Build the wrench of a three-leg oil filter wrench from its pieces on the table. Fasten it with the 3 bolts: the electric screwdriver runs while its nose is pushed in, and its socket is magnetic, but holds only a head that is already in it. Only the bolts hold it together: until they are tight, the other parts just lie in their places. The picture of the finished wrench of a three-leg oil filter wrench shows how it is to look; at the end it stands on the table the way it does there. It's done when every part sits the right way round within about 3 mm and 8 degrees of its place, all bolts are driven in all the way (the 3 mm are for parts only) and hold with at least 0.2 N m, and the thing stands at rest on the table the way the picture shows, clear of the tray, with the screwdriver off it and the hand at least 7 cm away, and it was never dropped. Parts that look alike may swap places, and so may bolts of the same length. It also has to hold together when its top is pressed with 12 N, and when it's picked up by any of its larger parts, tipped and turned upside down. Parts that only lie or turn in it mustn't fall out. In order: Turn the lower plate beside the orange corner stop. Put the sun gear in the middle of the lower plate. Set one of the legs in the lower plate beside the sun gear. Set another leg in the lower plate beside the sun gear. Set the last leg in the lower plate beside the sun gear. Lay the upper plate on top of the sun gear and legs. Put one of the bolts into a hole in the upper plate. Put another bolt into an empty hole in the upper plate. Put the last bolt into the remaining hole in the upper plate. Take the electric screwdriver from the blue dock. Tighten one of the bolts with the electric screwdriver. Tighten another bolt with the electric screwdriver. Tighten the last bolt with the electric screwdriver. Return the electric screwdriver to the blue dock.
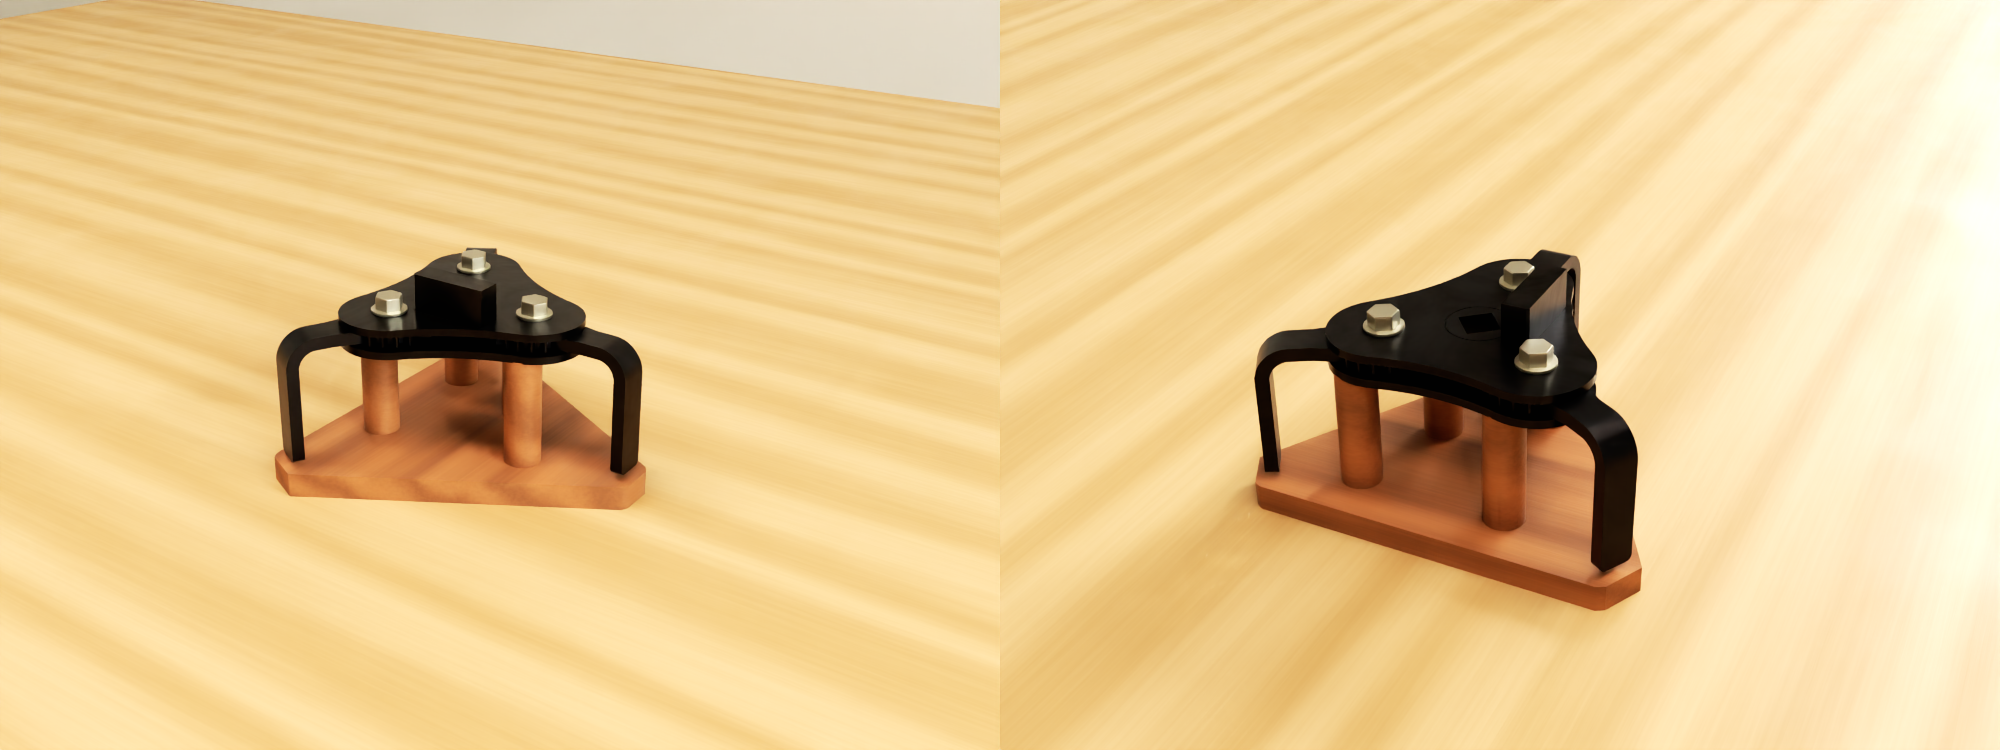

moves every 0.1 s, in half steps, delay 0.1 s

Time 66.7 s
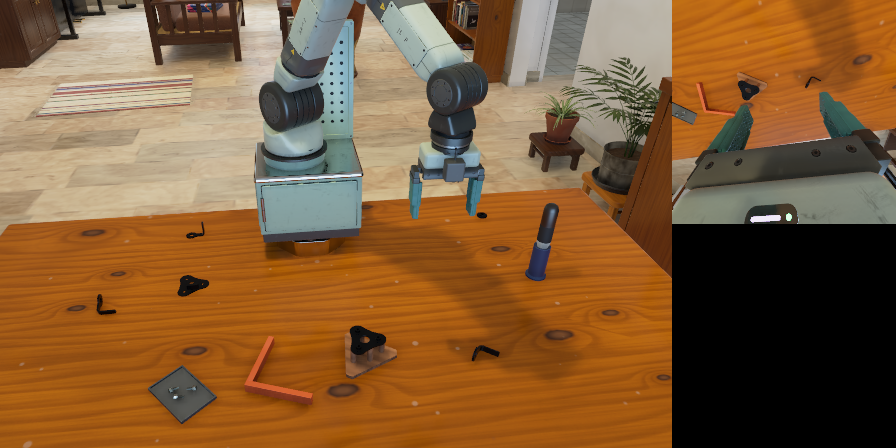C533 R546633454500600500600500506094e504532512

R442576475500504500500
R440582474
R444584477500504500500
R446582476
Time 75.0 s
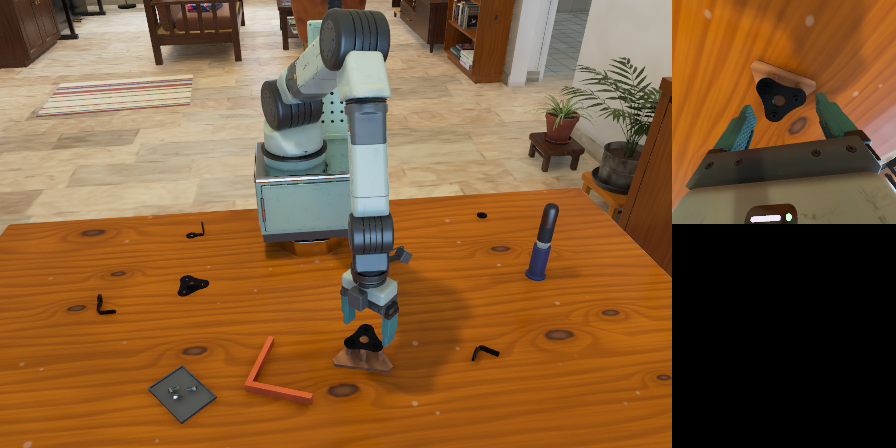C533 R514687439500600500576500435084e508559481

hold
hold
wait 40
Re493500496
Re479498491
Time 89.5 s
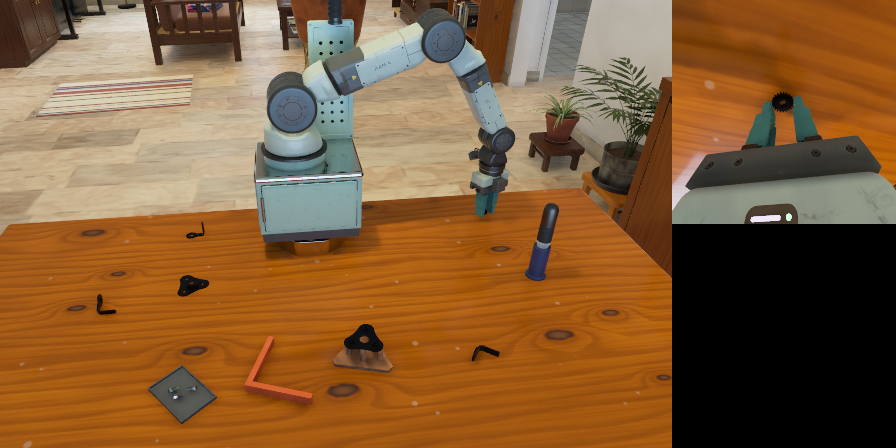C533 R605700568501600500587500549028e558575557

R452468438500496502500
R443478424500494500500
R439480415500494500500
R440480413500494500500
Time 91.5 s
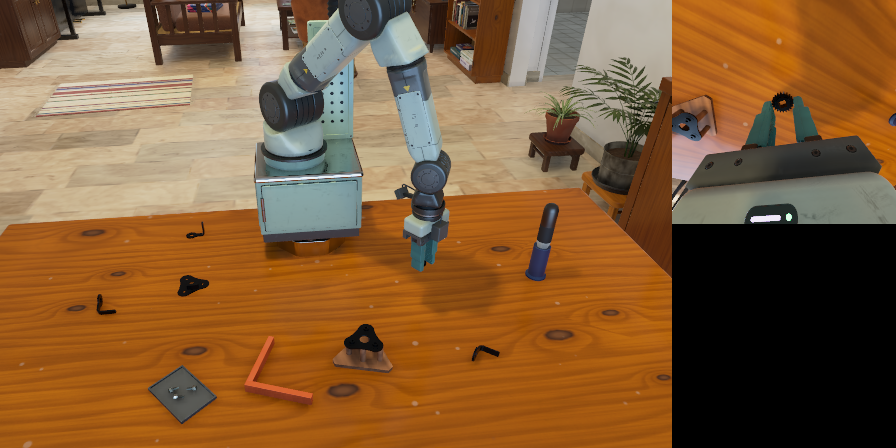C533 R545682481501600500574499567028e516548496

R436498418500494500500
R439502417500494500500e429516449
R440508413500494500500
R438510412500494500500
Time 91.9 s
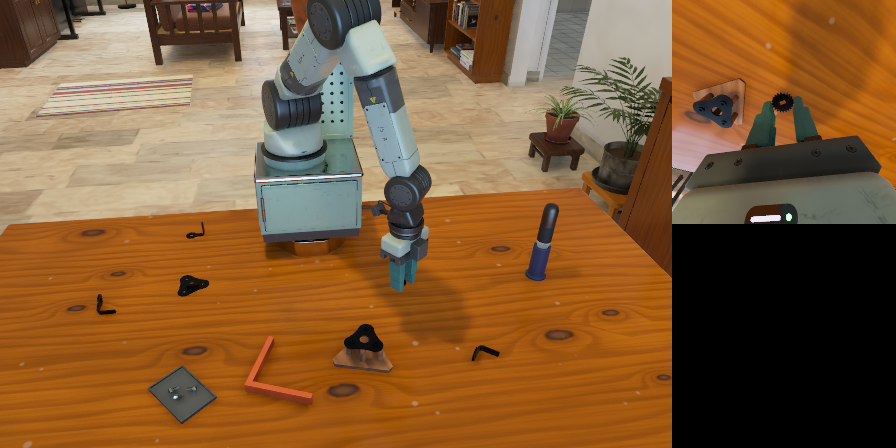C533 R532681464501600500571499571028e501550486

R434508411498494500500
R436508418498494502500
R446516429500494502500
R464526449500496500500
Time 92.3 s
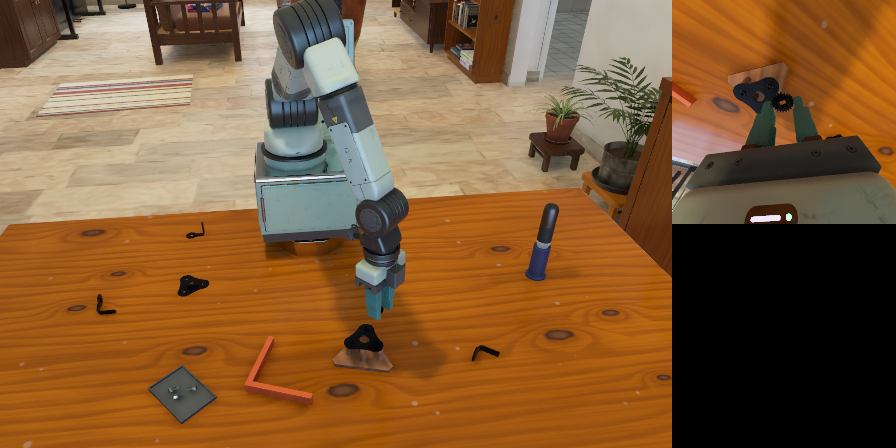C533 R518683446501600499568500574028e488555477

R481538475
R495536497
R500520502
hold
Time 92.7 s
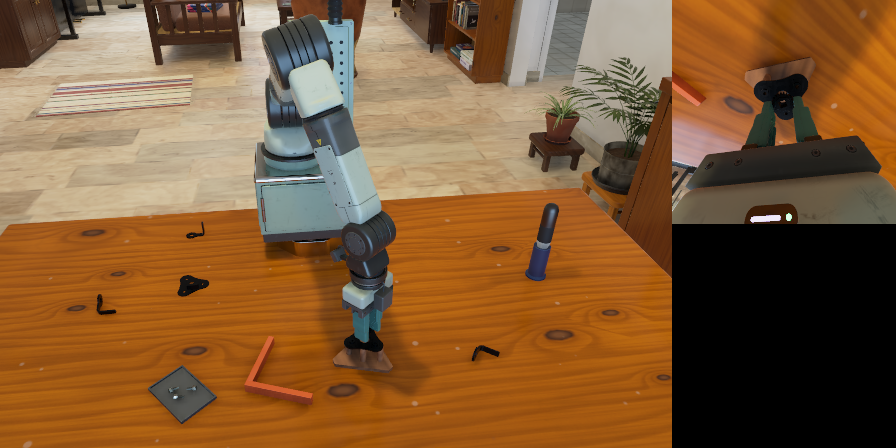C533 R513690439501600500566499575028e484562472

R500500500
hold
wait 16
R500502500500498500500
R500506498
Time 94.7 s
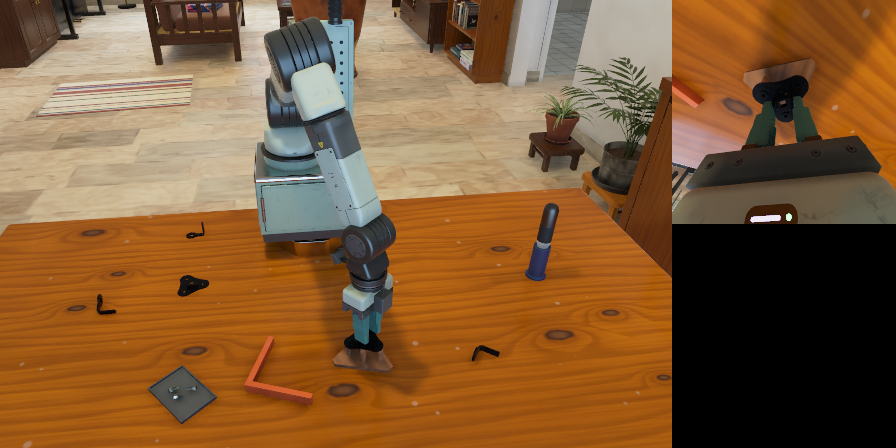C533 R514691439501600499566500575028e485562472

R501510496
R501512496
R500512498
R500510500
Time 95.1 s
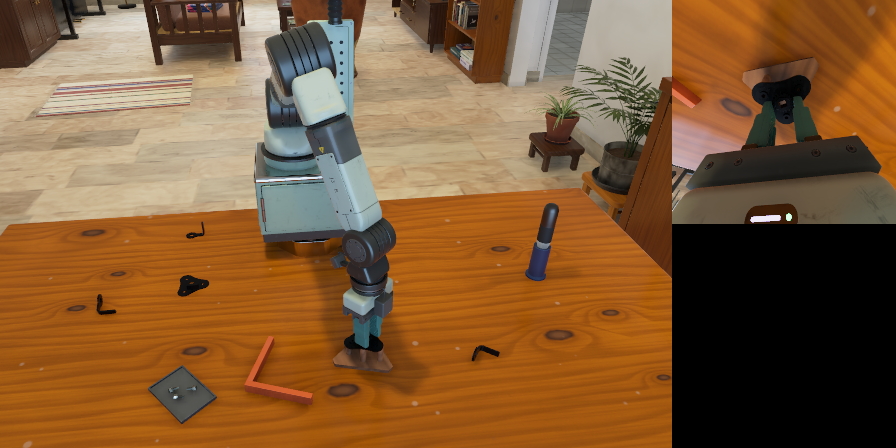C533 R514693439501600500566500575028e485564471

R502508500
hold
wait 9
R500504500500500500515
R500504500500500500507
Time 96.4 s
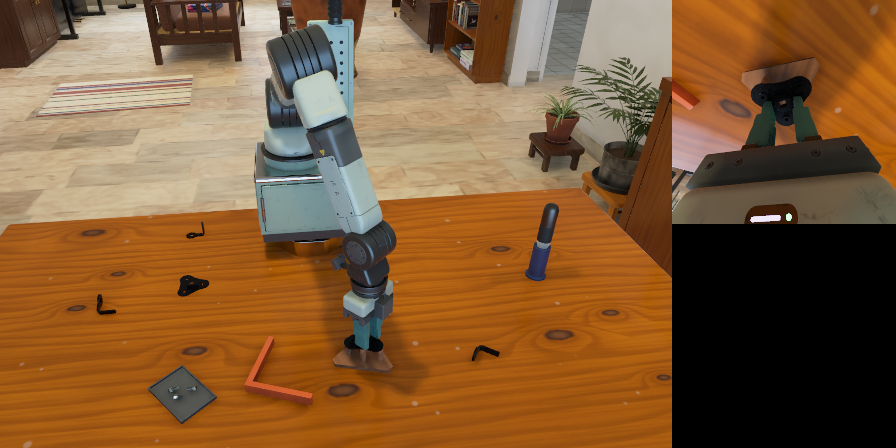C533 R514694439501600500566500575028e486565470

hold
hold
R500498500
R500484502
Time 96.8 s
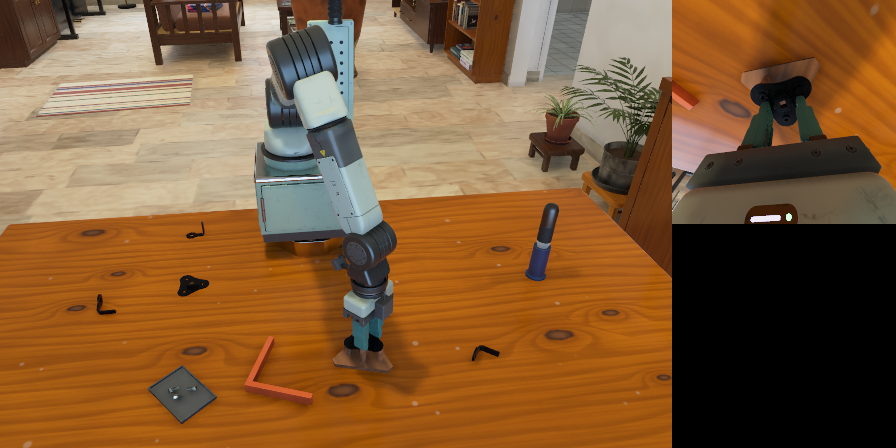C533 R514694439501600500566500575035e486565470

R500468500
R500462500
R500468500
R500482500
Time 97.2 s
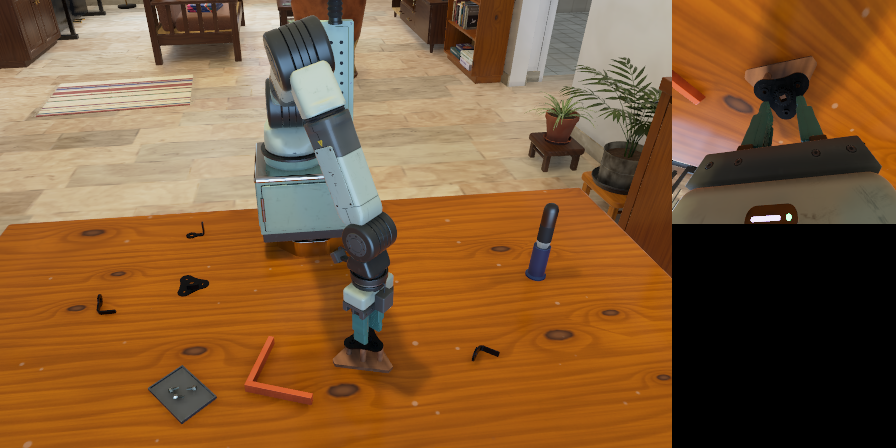C533 R514689439501600500566500575035e484561472

hold
R500500500
hold
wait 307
R506498501498498500505
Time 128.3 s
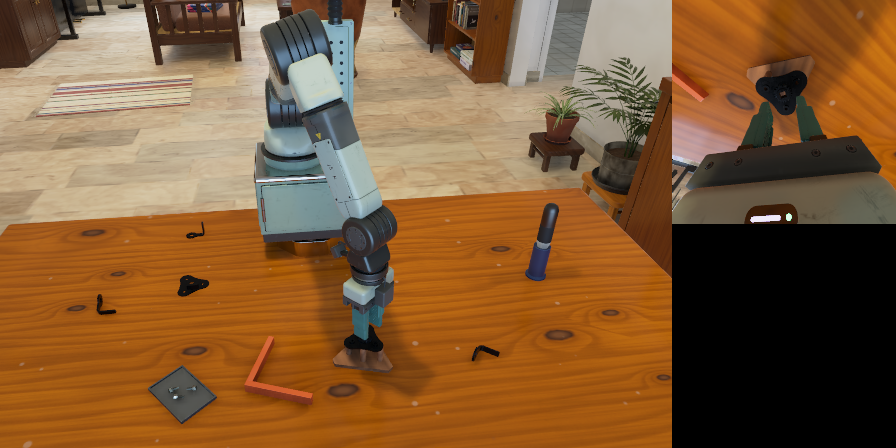C533 R514687439501600500566500575035e484560473

R524498503493496494500
R546496506487494487500
R572494510478492481500
R589492514472488477500
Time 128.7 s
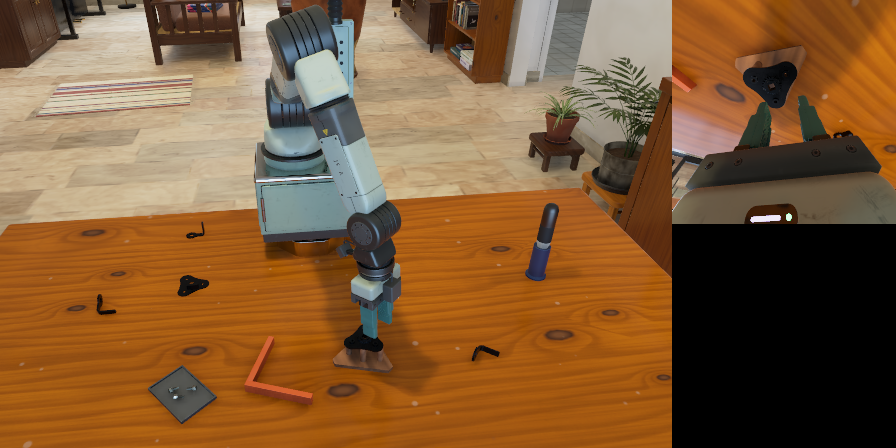C533 R520686440507599493563501577040e486558474

R601494517469486475500
R605498517467486472500
R606504520465488474500
R603510517464488476500
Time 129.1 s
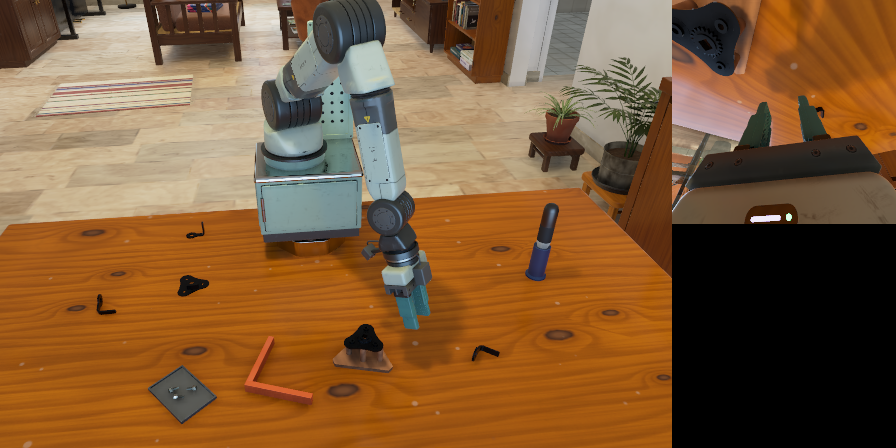C533 R541685443527592473556508582040e505555483

R604518513464488476500
R596524509464490478500
R592528512466490480500
R578530509471492483500
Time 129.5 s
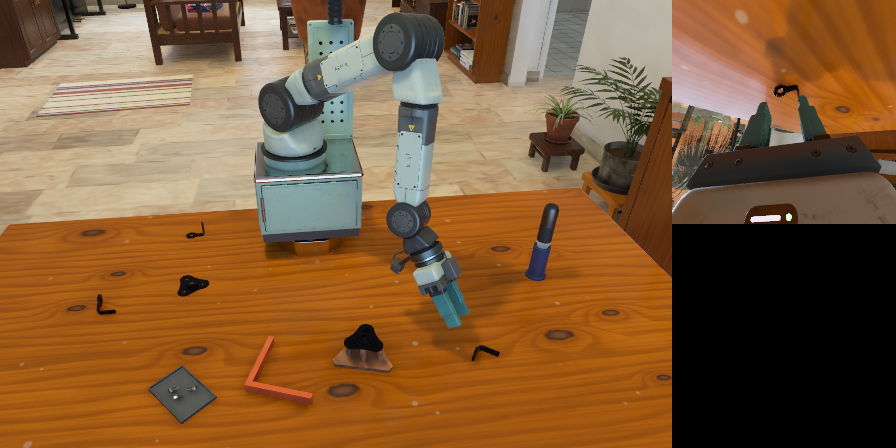C533 R562689447544577455552519583040e533564496

R557532501482496490500
R531526489493500494500
R514516493498500498500
hold
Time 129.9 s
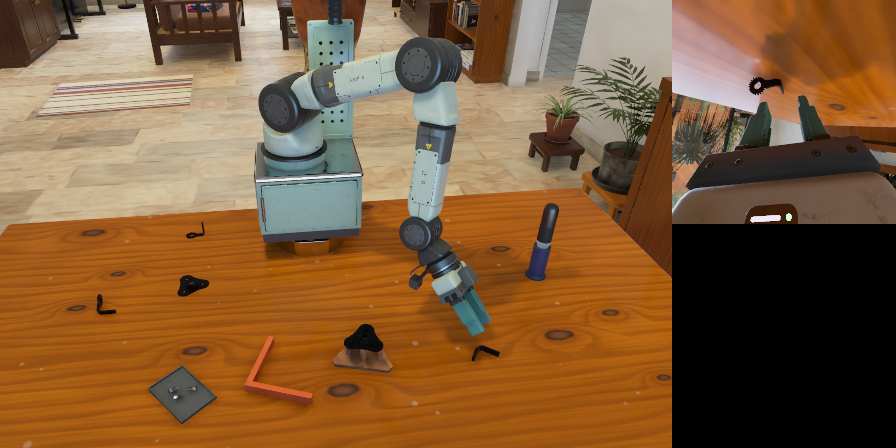C533 R573695446551569448551525582040e544576500

hold
hold
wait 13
R501502496500500500473
R507514487500502500500
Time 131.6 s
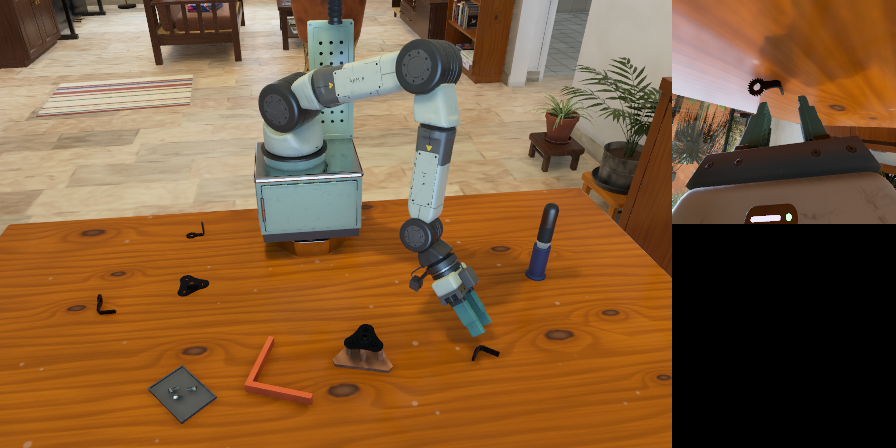C533 R573695446551569448551525582040e544577500

R515524481500504502500
R517528477
R519526478
R514520483
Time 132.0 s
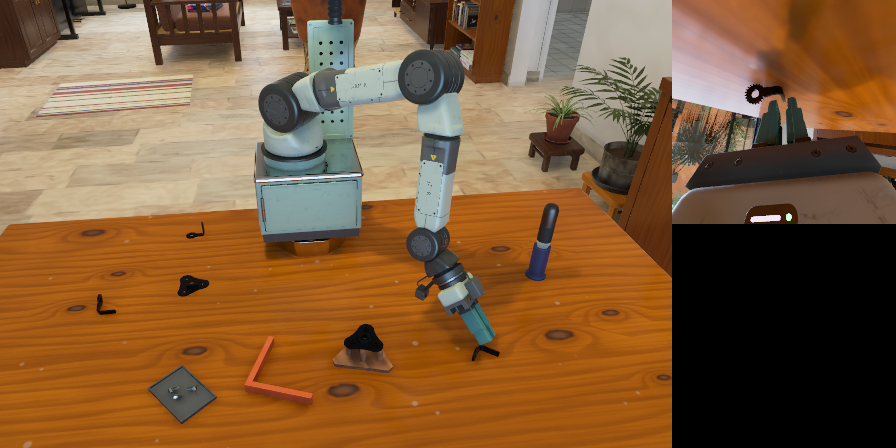C533 R576700442549569447552526581013e545581499

R510514490
R505506495
hold
R500500500498500500487
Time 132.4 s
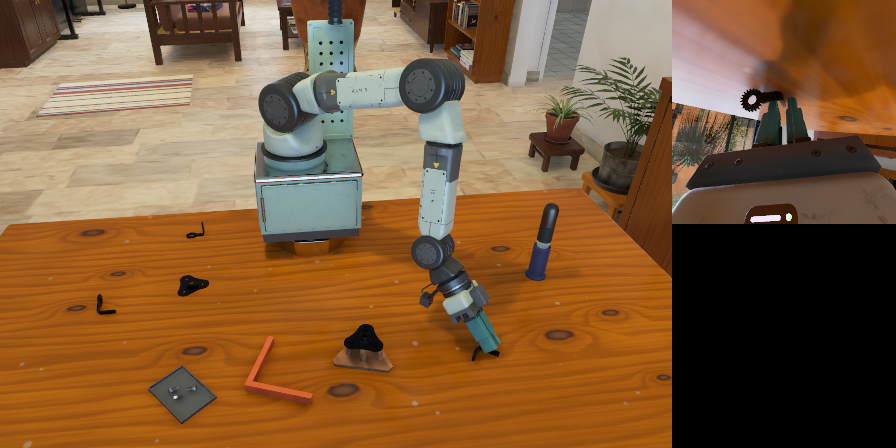C533 R578702440549569447552526581013e546585498

hold
hold
hold
hold
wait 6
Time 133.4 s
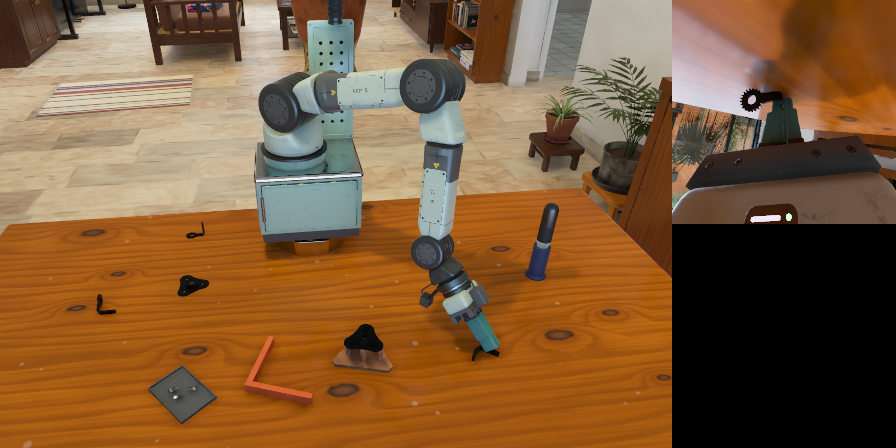C533 R578703440549568446552526581002e546585498

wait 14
R500490500
R498472498
R485456501504500509500
R465448509511500523500
R441450515518500539500
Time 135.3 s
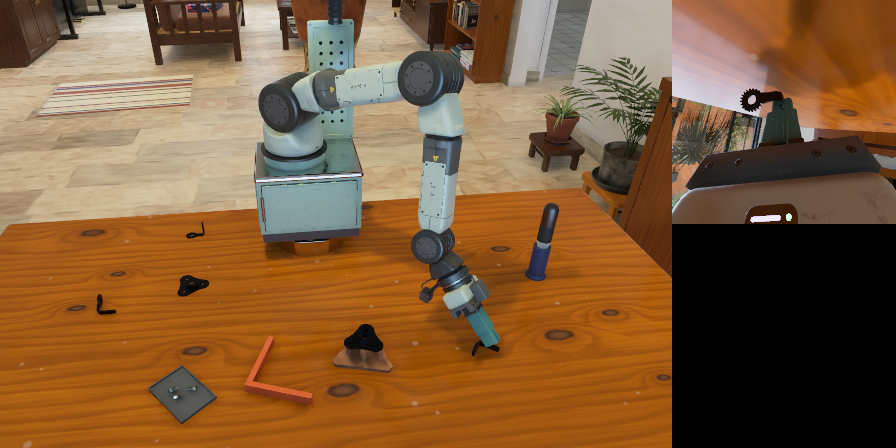C533 R577699440549569447552526581002e545580499

R418458520527500555500
R404468524531500564500
R400470525532500569500
R396478524534498569500
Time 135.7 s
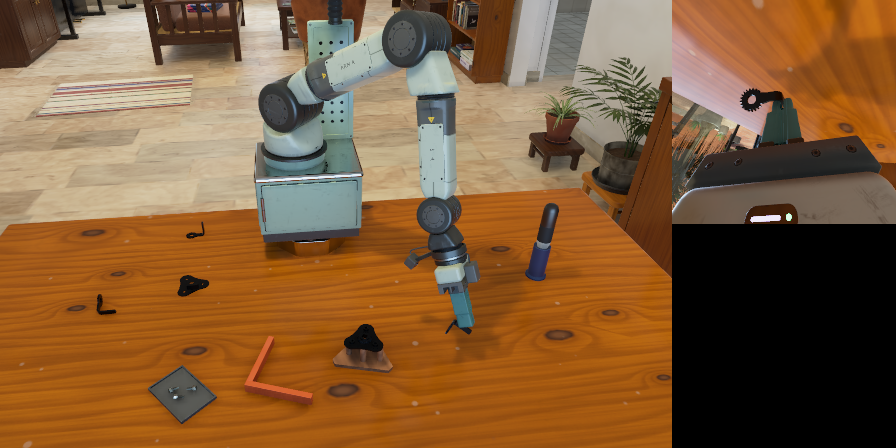C533 R561688444519590460541529586002e536563501

R392484523536498570500
R390490523538500570500
R394498525540500570500
R402506527538500566500
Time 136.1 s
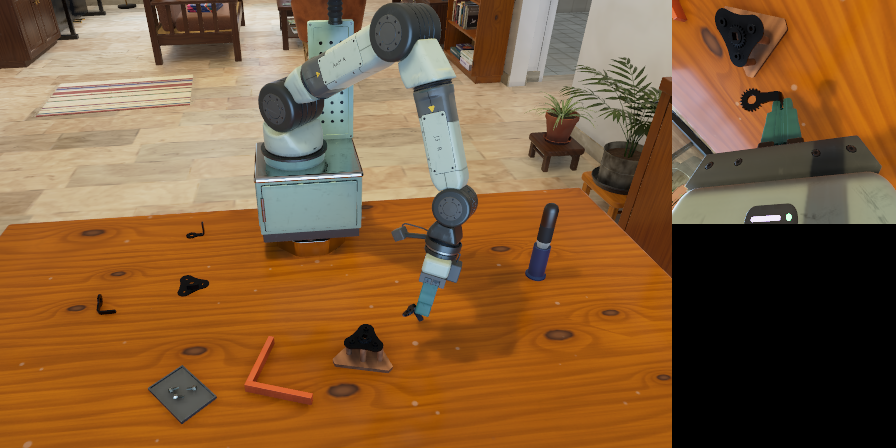C533 R539684449472595484527524593002e531561497

R402512527538500566500
R423526522529500552500
R454546514518500531500
R480554508509500514500
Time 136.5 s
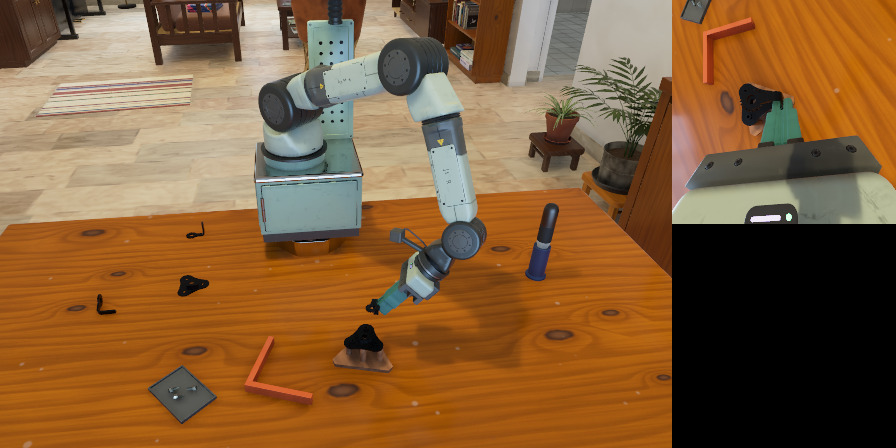C533 R519687454434575506519509598002e536575490

R495554503
R502538500
R502518500
hold
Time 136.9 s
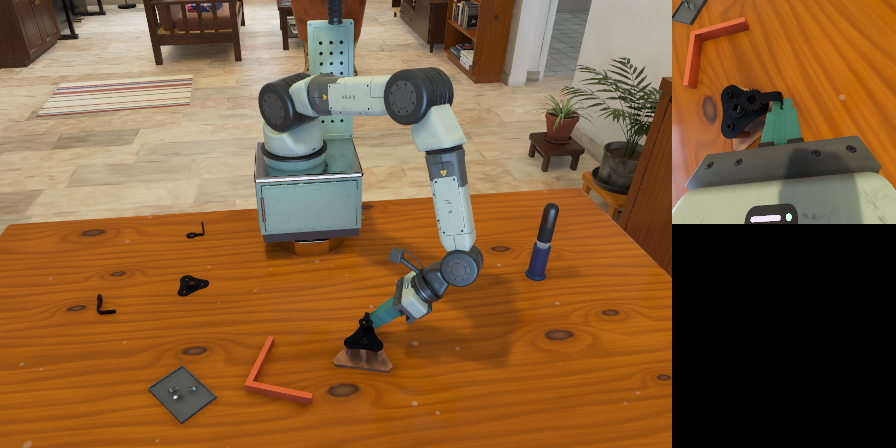C533 R517697455429570509519507598002e538587487

R500500500
hold
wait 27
R500502498498500502500
R501508496491500502500
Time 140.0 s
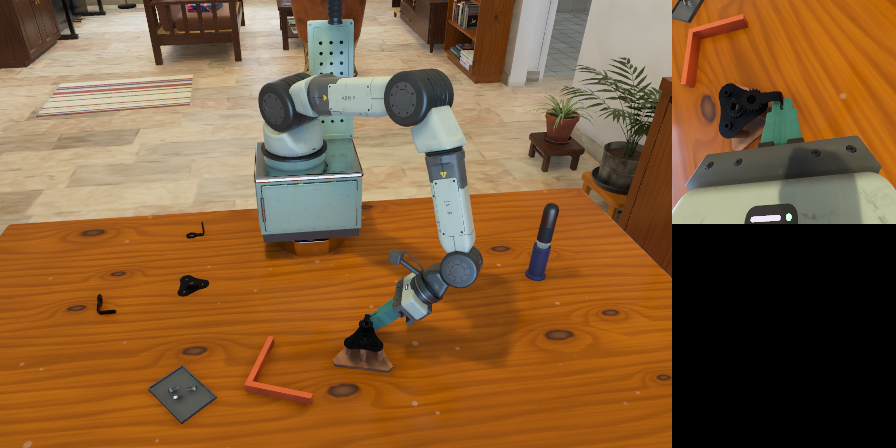C533 R517698455429570509519507598002e538587487

R501512496489500502500
R500510498
R500506498
R500504498
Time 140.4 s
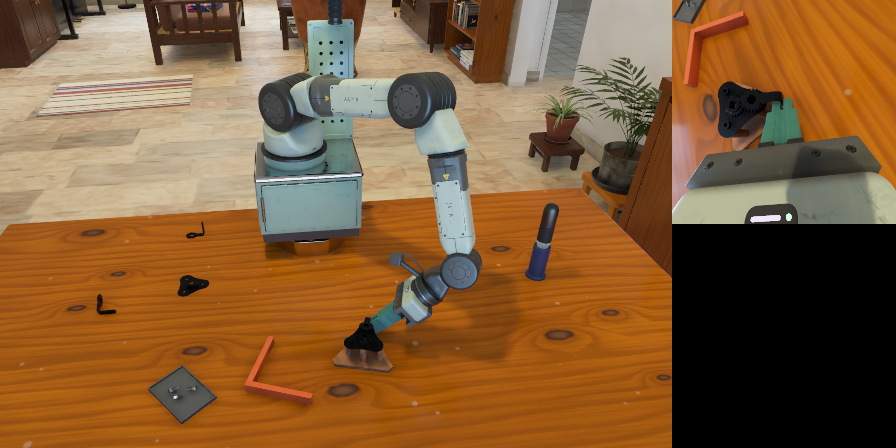C533 R517700454429570505519512597002e540589489

R500502498504502499500
R502500500509508498500
R502500502511502498500
R497500505508490500500
